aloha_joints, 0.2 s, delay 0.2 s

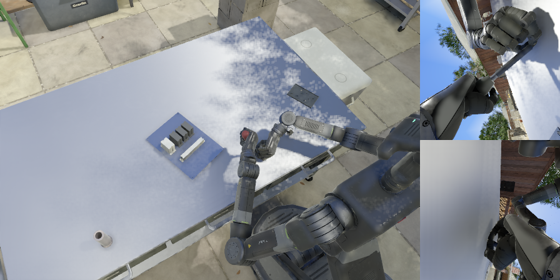R joints 44 12 -51 73 97 -71 -144, 448 95 4, 33 75 -57, -91 41 1, 0, tips 17 39 105, 19 52 107, 6 45 63, -10 43 56, -22 42 51. L joints 16 39 -29 117 22 -22 -52, 532 147 122, 95 6 -31, -12 97 -19, 0, tips 35 -62 104, 20 -35 71, 5 -34 71, -9 -30 67, -21 -28 66. Torso joints 256. Base. Camera 28 654 1244, 41 -28 -87, -50 -86 4
[0.276, 0.675, -0.511, 2.034, 0.389, -0.382, -0.908, 0.00, 0.035, -0.062, 0.104, 0.020, -0.035, 0.071, 0.005, -0.034, 0.071, -0.009, -0.030, 0.067, -0.021, -0.028, 0.066, 0.768, 0.216, -0.898, 1.267, 1.700, -1.231, -2.513, 0.00, 0.017, 0.039, 0.105, 0.019, 0.052, 0.107, 0.006, 0.045, 0.063, -0.010, 0.043, 0.056, -0.022, 0.042, 0.051, 0.256, 0.000, 0.000, 0.000]

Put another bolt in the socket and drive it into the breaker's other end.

[0.275, 0.683, -0.502, 2.049, 0.386, -0.394, -0.905, 0.00, 0.034, -0.065, 0.102, 0.021, -0.043, 0.056, 0.005, -0.045, 0.055, -0.011, -0.040, 0.050, -0.022, -0.041, 0.047, 0.770, 0.214, -0.898, 1.264, 1.700, -1.232, -2.515, 0.00, 0.017, 0.043, 0.104, 0.020, 0.048, 0.105, 0.006, 0.045, 0.063, -0.010, 0.043, 0.056, -0.021, 0.041, 0.051, 0.256, 0.000, 0.000, 0.000]
